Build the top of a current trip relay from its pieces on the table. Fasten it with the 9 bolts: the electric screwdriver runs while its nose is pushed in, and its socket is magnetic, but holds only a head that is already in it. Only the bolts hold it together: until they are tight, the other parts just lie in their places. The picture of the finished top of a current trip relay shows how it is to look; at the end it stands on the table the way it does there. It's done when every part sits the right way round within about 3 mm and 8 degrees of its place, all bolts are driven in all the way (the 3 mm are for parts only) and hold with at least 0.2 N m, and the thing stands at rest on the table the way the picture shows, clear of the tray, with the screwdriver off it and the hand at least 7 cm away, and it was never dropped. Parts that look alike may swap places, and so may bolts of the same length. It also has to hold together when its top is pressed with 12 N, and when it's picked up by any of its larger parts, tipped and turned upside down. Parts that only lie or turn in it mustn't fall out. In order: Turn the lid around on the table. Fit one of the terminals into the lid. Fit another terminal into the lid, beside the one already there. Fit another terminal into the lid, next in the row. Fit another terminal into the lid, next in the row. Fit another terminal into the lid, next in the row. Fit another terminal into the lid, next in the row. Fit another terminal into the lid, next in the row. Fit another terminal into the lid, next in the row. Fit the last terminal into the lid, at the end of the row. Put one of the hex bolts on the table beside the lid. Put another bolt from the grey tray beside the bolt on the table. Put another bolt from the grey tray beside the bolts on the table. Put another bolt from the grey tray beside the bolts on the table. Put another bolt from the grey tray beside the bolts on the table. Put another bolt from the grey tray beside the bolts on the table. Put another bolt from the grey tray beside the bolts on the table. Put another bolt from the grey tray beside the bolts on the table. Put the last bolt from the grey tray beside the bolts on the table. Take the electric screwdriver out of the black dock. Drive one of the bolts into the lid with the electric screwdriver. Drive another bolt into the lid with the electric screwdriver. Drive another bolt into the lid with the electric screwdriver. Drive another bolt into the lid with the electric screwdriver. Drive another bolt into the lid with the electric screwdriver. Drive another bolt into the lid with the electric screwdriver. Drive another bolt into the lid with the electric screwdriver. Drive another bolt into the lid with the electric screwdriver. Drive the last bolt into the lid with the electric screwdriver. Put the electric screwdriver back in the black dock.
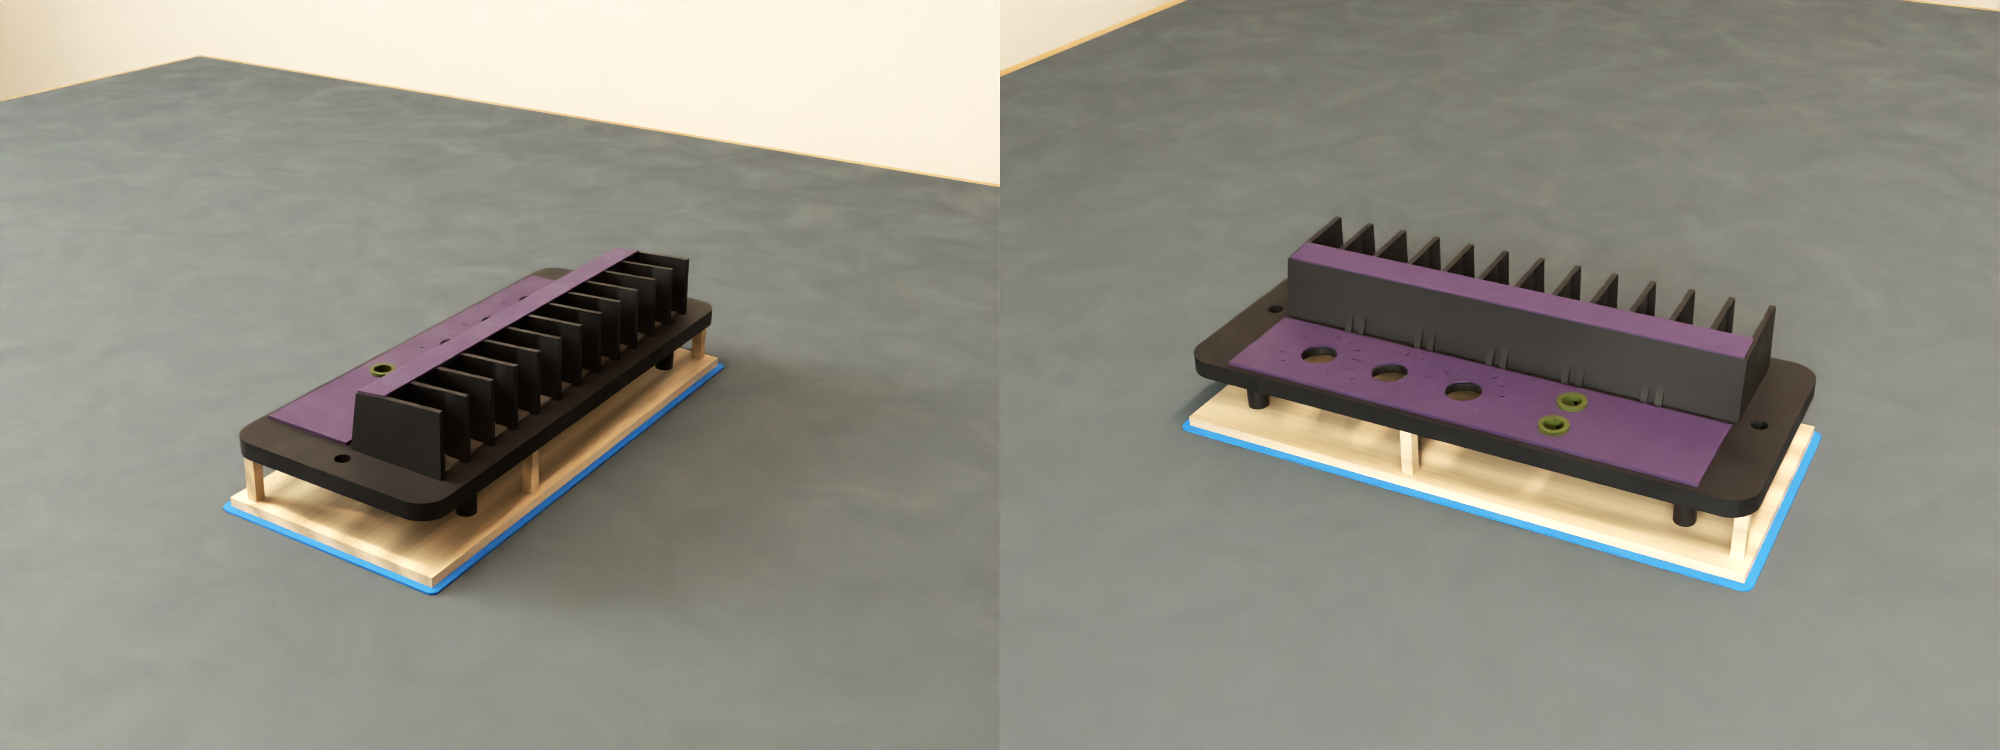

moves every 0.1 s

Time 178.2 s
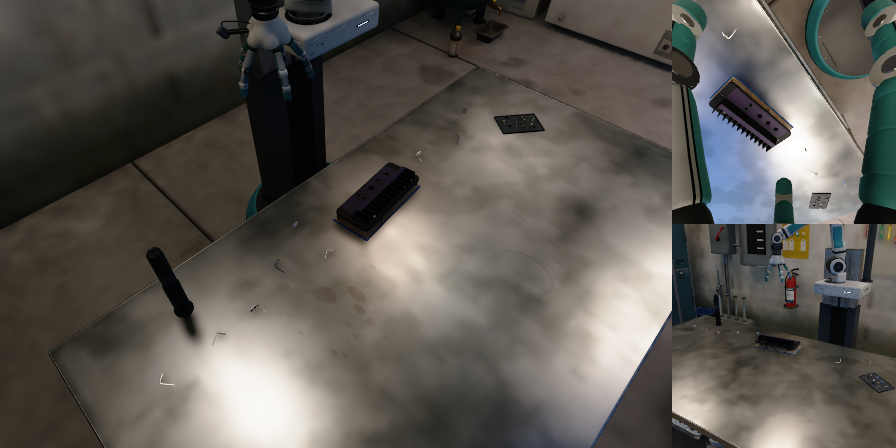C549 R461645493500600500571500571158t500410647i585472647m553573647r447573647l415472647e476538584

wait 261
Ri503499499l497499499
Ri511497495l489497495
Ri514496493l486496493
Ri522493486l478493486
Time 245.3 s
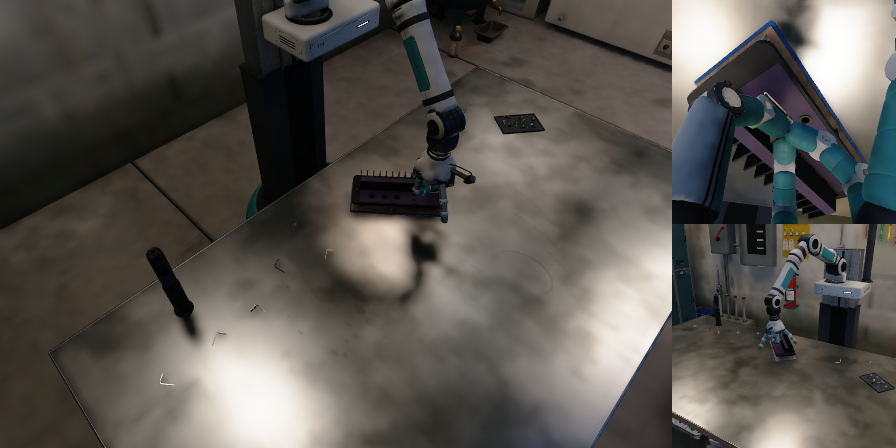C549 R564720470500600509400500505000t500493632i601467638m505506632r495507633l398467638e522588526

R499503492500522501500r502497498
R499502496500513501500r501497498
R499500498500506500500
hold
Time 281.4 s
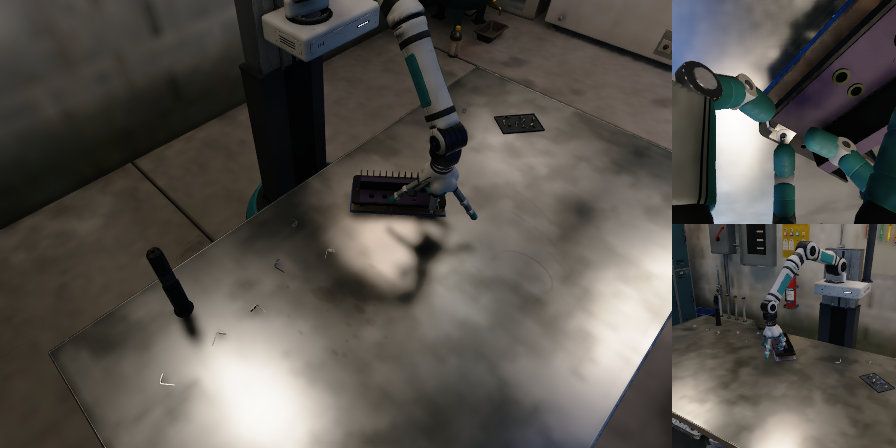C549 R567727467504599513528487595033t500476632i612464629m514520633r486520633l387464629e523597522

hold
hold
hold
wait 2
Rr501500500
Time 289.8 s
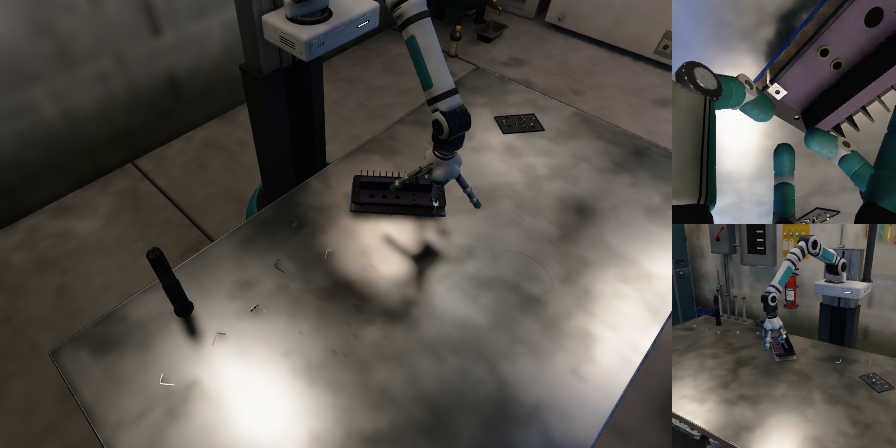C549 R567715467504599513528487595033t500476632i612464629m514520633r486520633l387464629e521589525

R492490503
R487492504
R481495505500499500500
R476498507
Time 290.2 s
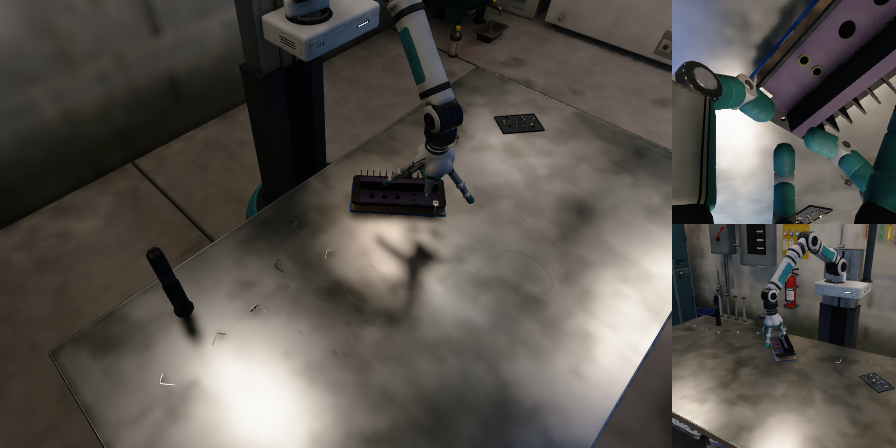C549 R561713469504599513527487595033t500476632i612464629m514520633r486520633l387464629e519584526

R473500507500499500500
R473500507
R474500507500499500500
R475500508
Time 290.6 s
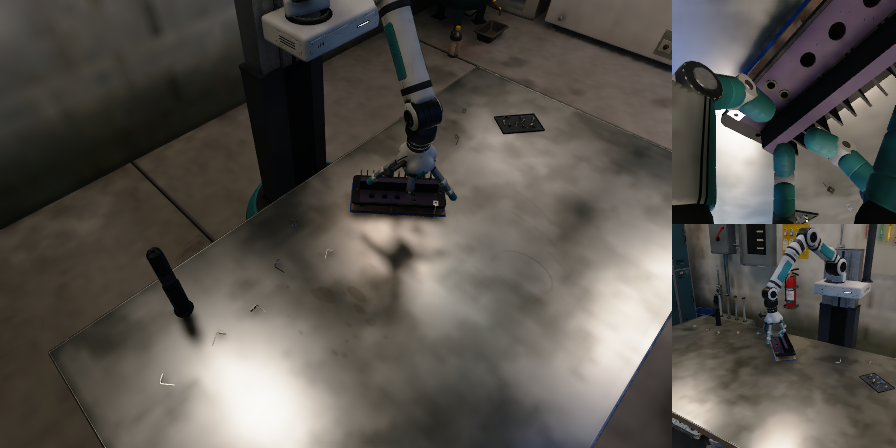C549 R551713471504599513526487595033t500476632i612464629m514520633r486520633l387464629e514579527

R475499507500499501500
R476499508
R475499507500499500500
R475500507
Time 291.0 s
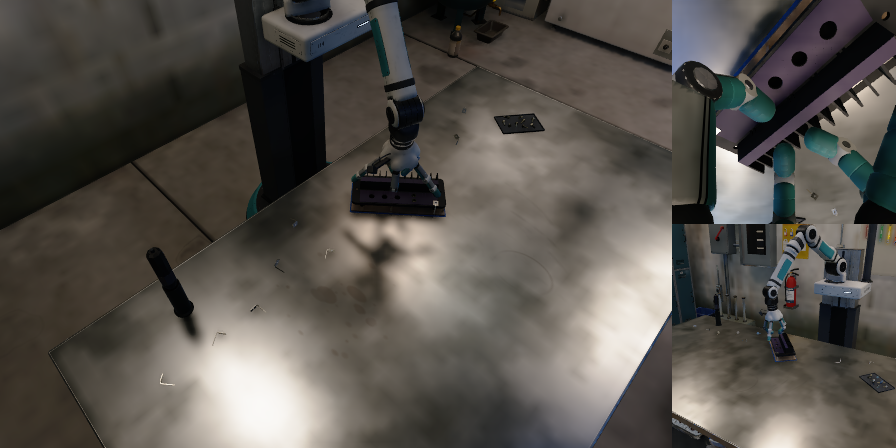C549 R541713474503599513525487596033t500476632i612464629m514520633r486520633l387464629e509575527

R476501505500499500500
R477502502
R479504499500499501500
R481506495500499501500
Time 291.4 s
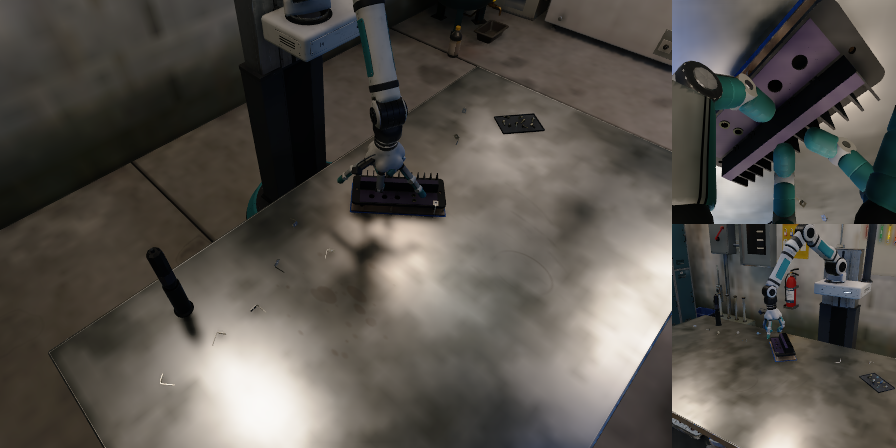C549 R530715474503599513524487596033t500476632i612464629m514520633r486520633l387464629e505574526

R482508494500499500500
R481508493500499500500
R482507492500499500500
R483507492500499500500
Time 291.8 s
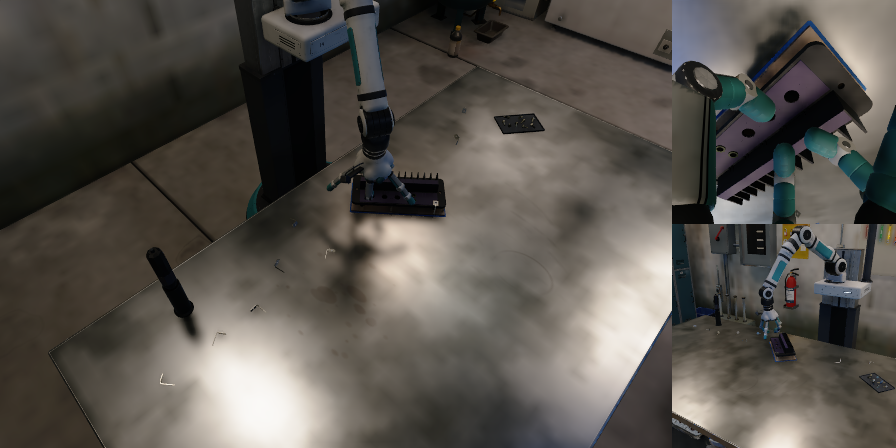C549 R523718471503599513522486596033t500476632i612464629m514520633r486520633l387464629e501576523

R485509494
R487510495499499500500
R491512498
R495514500
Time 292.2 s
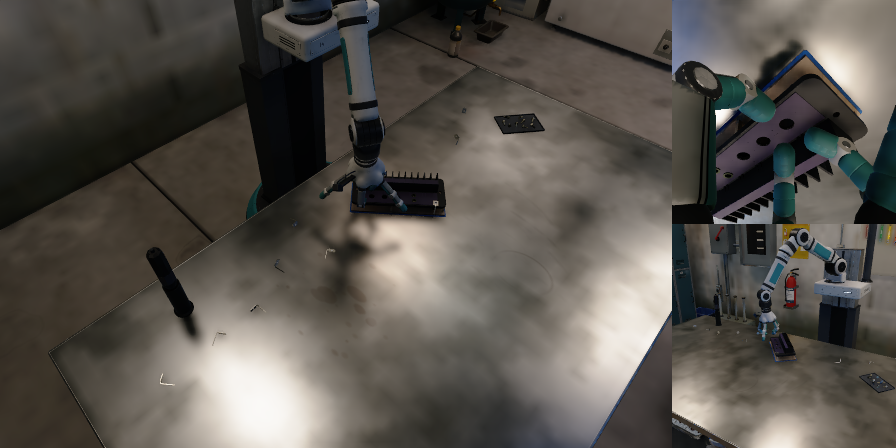C549 R519723469503599513521487597033t500476632i612464629m514520633r486520633l387464629e499580520

R498514501
R499513502
R500511503
R500509503500500500500
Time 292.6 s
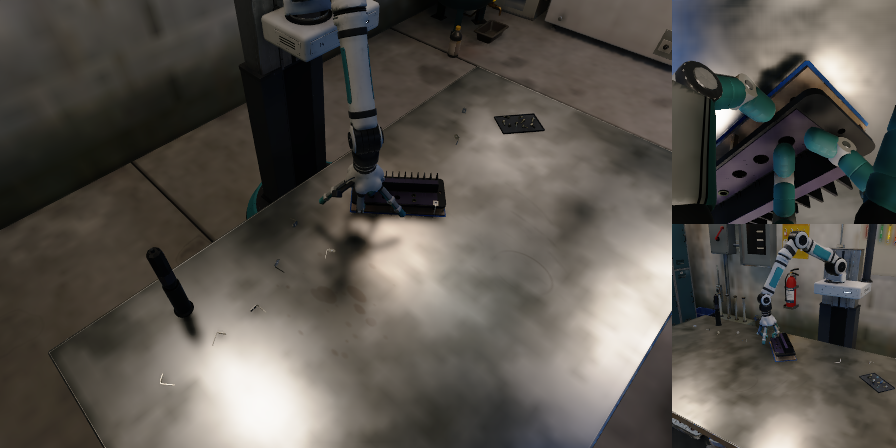C549 R518729469502599513521487597033t500476632i612464629m514520633r486520633l387464629e499583518

R500507503
R500506502
R500504502
hold
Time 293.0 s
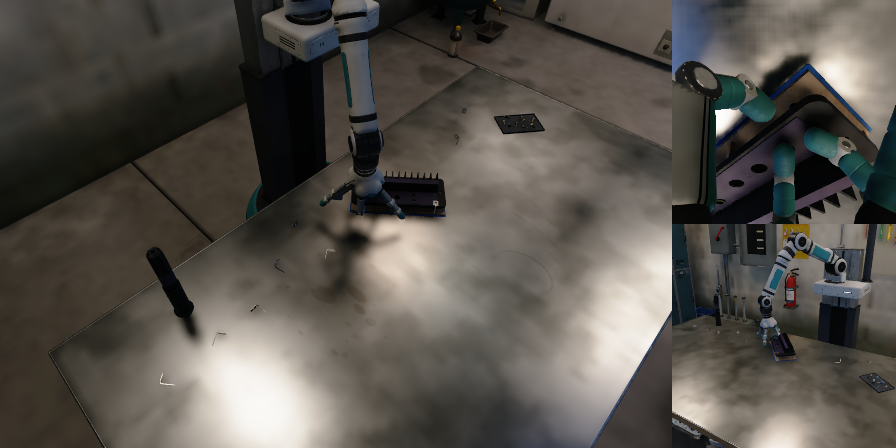C549 R518732470502599513521487597033t500476632i612464629m514520633r486520633l387464629e500585517

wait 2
R500500502
R501500503
R502499503
R502498502
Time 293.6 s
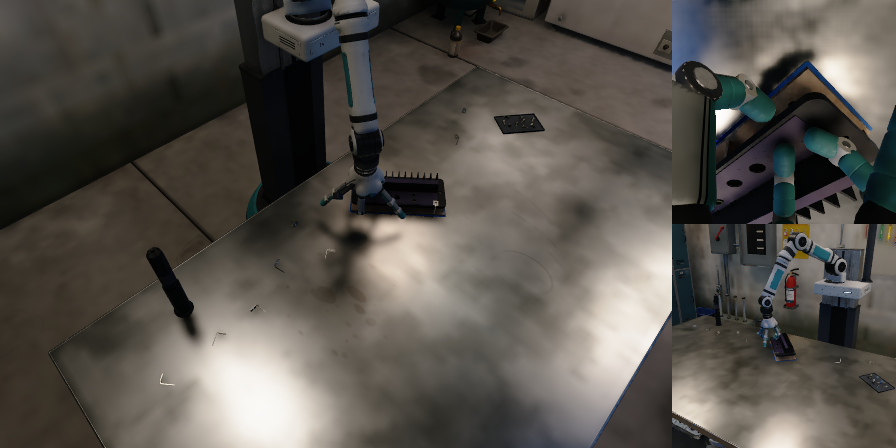C549 R519732470502599513521487597033t500476632i612464629m514520633r486520633l387464629e500585517

R502498502
R502498502
R502497502
R501496502
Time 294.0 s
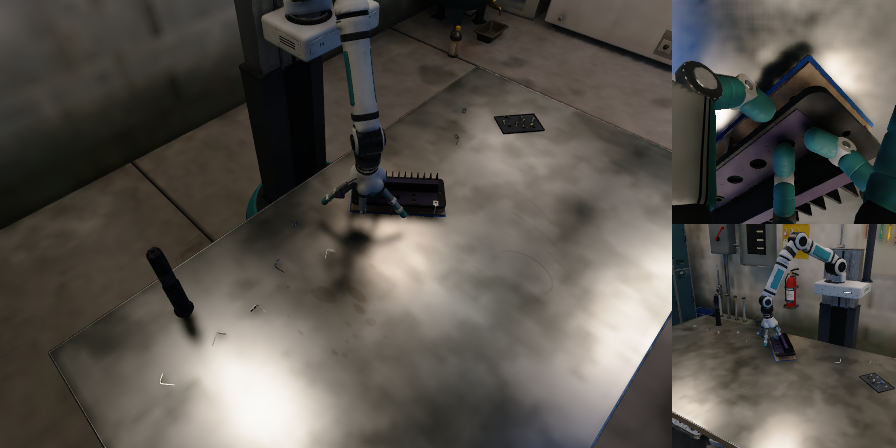C549 R520731471502599513521487597033t500476632i612464629m514520633r486520633l387464629e501585518

R501495501
R500494501
R499493501
R499493501
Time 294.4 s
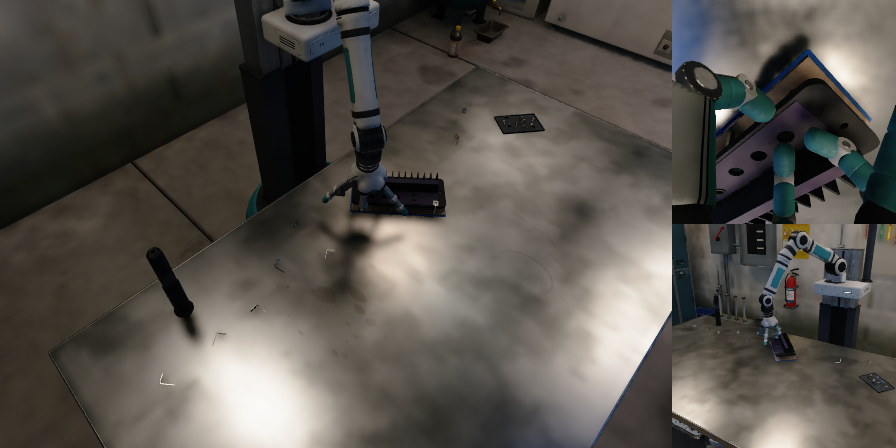C549 R520729471502599513521487597033t500476632i612464629m514520633r486520633l387464629e501583518

R499495501
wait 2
R500499500
hold
R500498500500499500500t500499500m501501500r499501500
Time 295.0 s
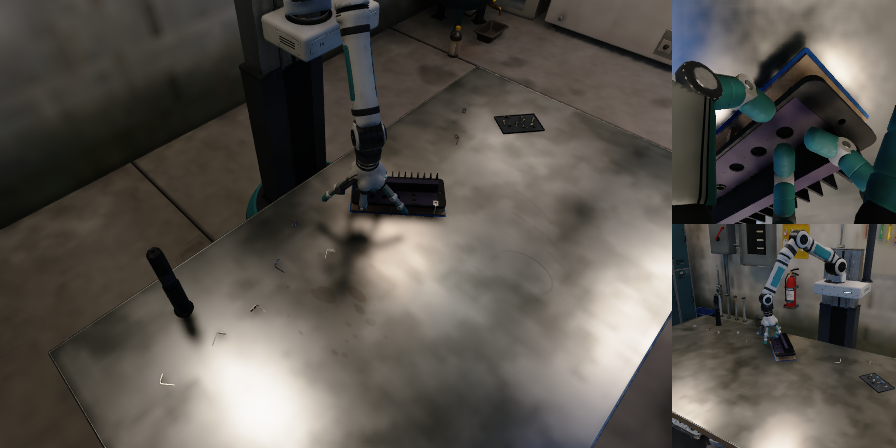C549 R520728471502599513521487597033t500476632i612464629m514520633r486520633l387464629e501582519

R500496500500497500500
R501494500500494500500
R504492500500492500500
R506493500500492500500
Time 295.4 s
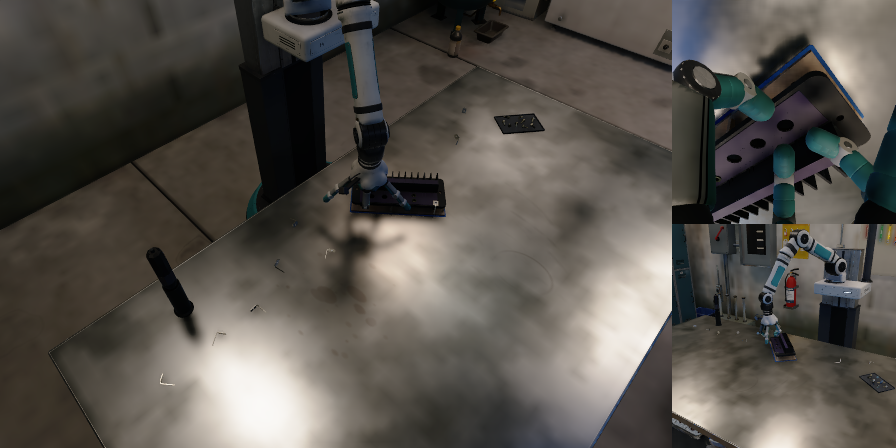C549 R521726471501599513512487598035t500475632i612464629m515521633r485521633l387464629e501582520

R505496501500493500500
R503498501
hold
R500499501
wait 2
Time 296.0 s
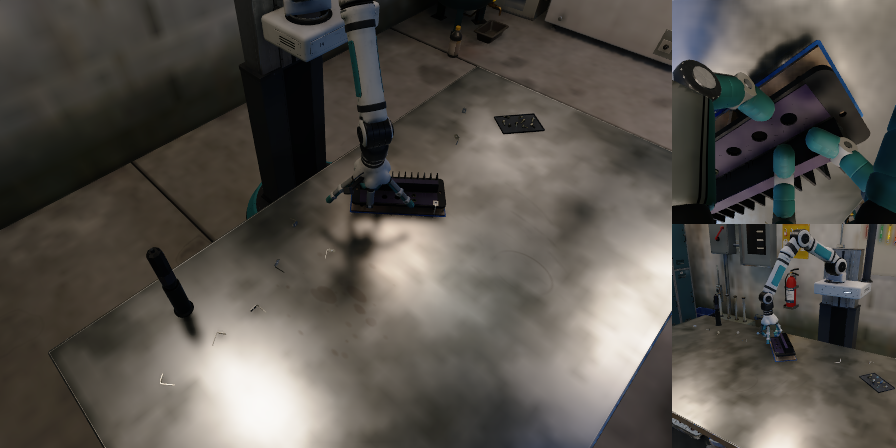C549 R523725471500599514508486599035t500475632i612464629m515521633r485521633l387464629e502581520

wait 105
R504498500
R510498499
R520498498
R530498496
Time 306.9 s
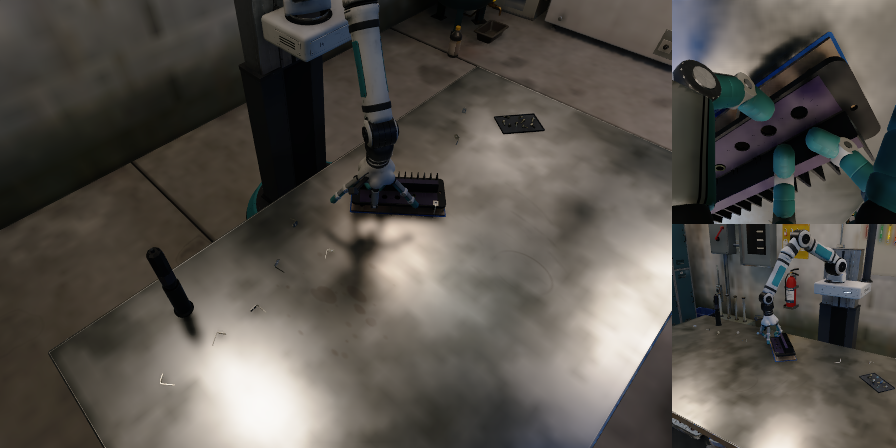C549 R527725470500599514508486599035t500475632i612464629m515521633r485521633l387464629e505582520

R538498496
R544499497
R547499497
R549497496
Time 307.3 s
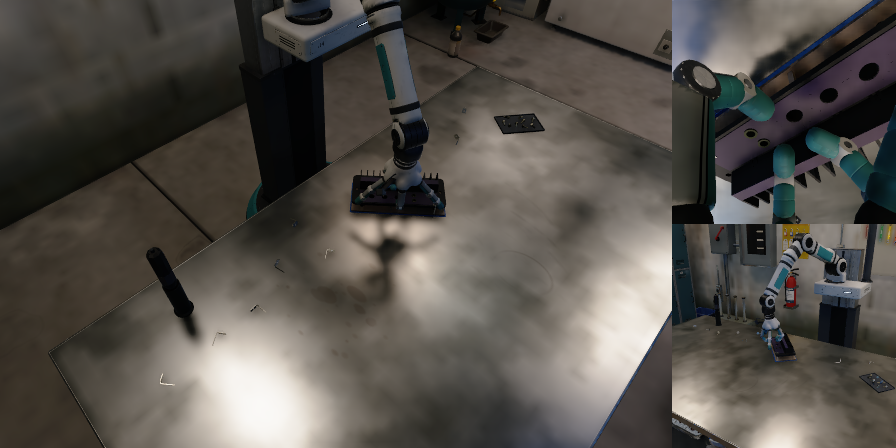C549 R545725469500599514508486599035t500475632i612464629m515521633r485521633l387464629e514587522

R549497496500499500500
R548497497
R541499497
R533501498
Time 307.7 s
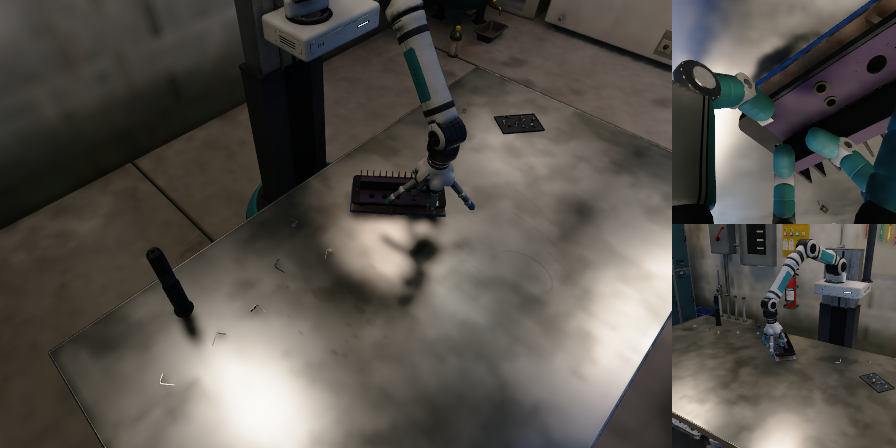C549 R565724467499599514507486599035t500475632i612464629m515521633r485521633l387464629e523595523

R521502499
R511502500
R503501500
hold
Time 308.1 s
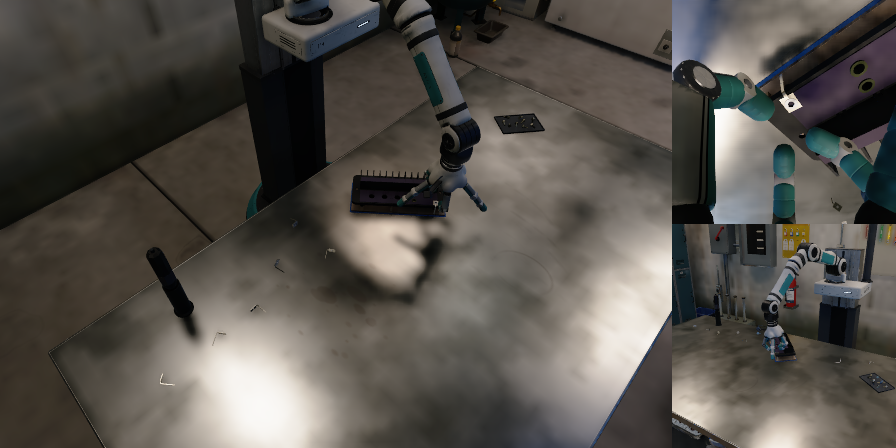C549 R572725467499599514507486599035t500475632i612464629m515521633r485521633l387464629e526599524

hold
hold
hold
hold
R499499500
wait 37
R499500501500501500500t500502500m499498500r501498500
R497503501500502500500m499499499r501498499l501500501
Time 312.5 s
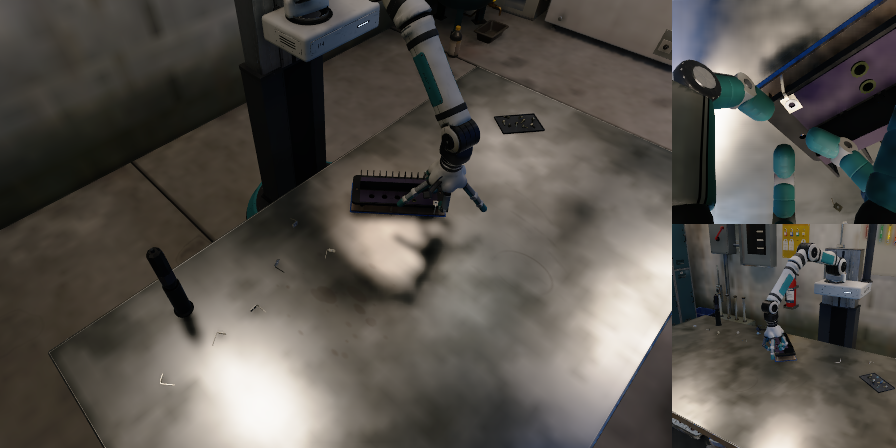C549 R572725467500599514508486599035t500475632i612464629m515521633r485521633l387464629e526599523

R496507502500504500500t500504498i499500502m498497498r503496498l504501503
R494511501500505499500t500506496i496501503m496495496r504494496l506502505
R494513501499506499500t500507496i494502505m496494496r504494496l506502505
R496511501t500505498i494502505m497496498l506502505
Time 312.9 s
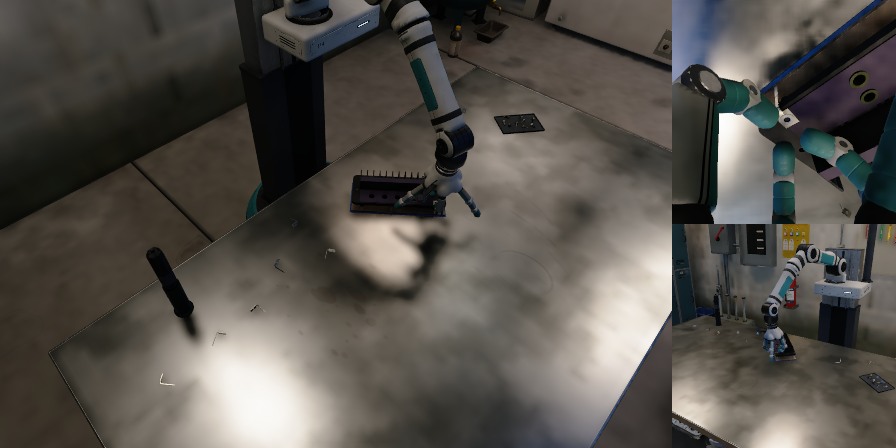C549 R570730468501599513514487598022t500481629i609465632m512516630r489515630l392465633e525600522

R498508501500502500500t500496504i503499498m502502503r498503503l495498496
R499506501t500494504
R499504501i505498496
Rm501502502r498503502
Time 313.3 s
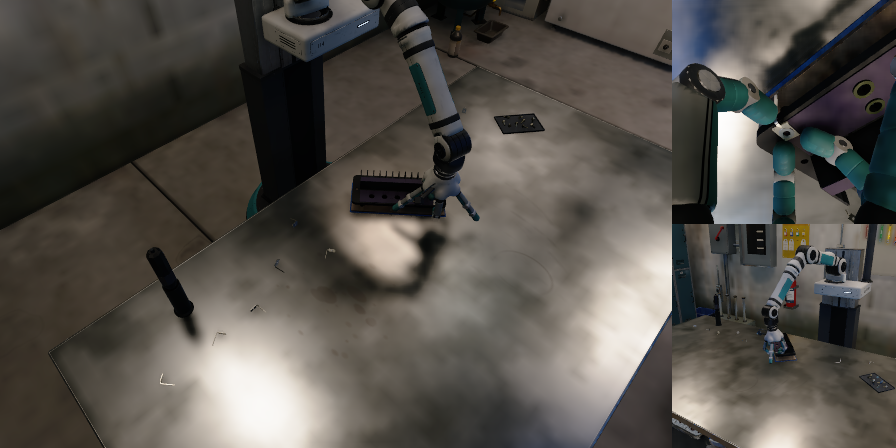C549 R570733468501599513516486598026t500478632i612464630m513517631r488516631l388463630e525602522

Rt500502501m500500502r500500502
Rt500505500m498498501r502498501
Rt500505500
Rt500505500m498497501r502497501
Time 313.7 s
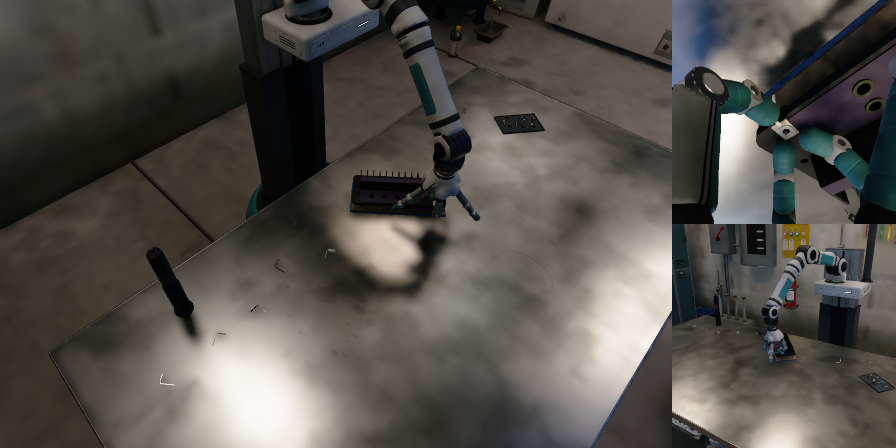C549 R570733468501599514516486598023t500480633i613463629m512516631r489516631l387463629e526602522

Rt500504500m498497501r502497501
Rt500500499m501501501r500500501
Rt500503497i499501501m499499499r501499499l501500501
Rt500506495i496502504m497497497r502497497l504501504
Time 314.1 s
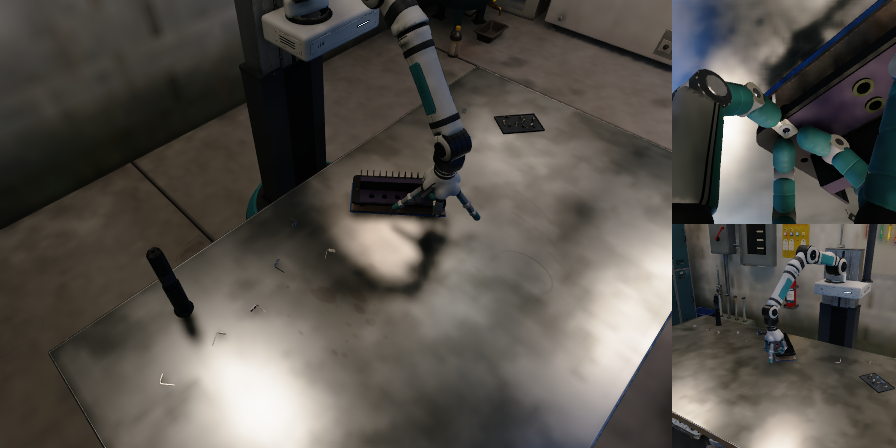C549 R570732468501599514516486598020t500482632i612463630m511515631r490514631l387463629e526602522

Rt500508494i493502506m496495496r503495496l507503506
Rt500506496i494502505m496496497r503495497l507503506
Rt500503498i494502505m498498499r502498499l506502505
Rt500501499i495502504m499499500r501499500l506502504
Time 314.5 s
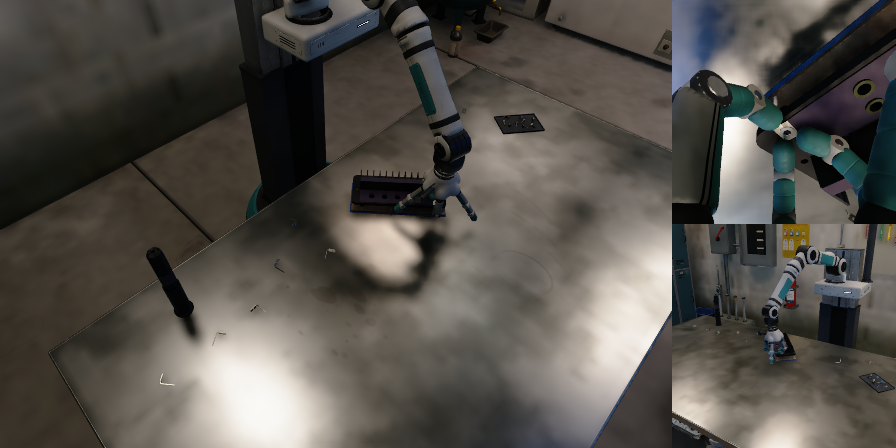C549 R570733468501599513516486598018t500484632i606466635m511514631r490514631l394466636e526602522

Ri497501502l504501503
R499501500502500499500i499500500l501500501
R499501500505500499500l501500500
R498501500506500499500i499500500l499500499
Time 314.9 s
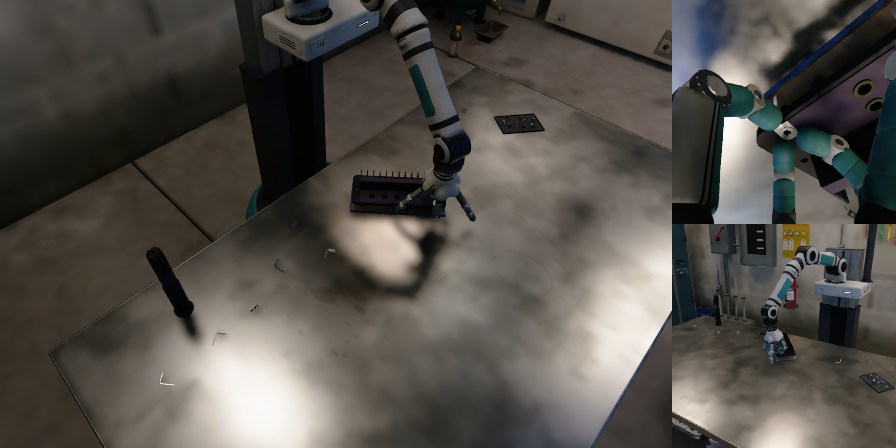C549 R570733468502599517516483597018t500484631i603467637m511514631r490514631l397467638e525604521

R498501500505500499500i499500500l498499498
R499501501503500499500t500501500l499500499
R499501501i501500500
R499500501
